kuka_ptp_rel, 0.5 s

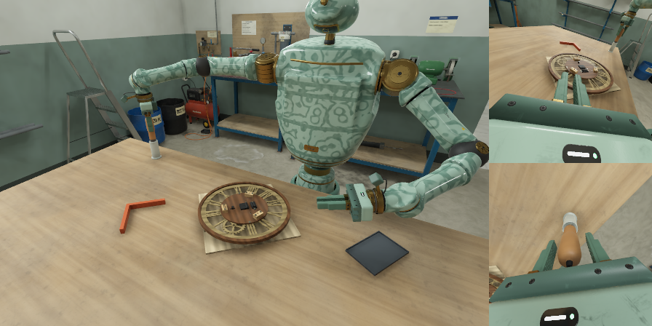R joints 80 89 -78 65 124 -100 -134, 364 -695 160, 0 0 -100, -63 -78 0, 56. L joints 34 52 -47 100 -50 39 -102, 498 137 129, 35 -92 -16, -94 -35 0, 12. Torso joints 287. Base. Camera 1099 246 578, -75 -45 -49, -51 86 -1

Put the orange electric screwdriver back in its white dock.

R: PTP_REL {A1 5.82, A2 0.19, A3 7.54, A4 0.25, A5 3.34, A6 -17.36, A7 8.73}
